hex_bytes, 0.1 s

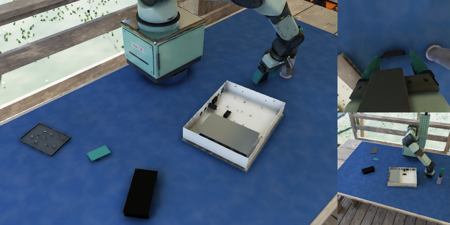R 383 794 1080, -16 96 24, 85 1 53, 82. Camera 830, 0 68 74, 100 0 0

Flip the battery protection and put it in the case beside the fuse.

81B7FD80080271A802201
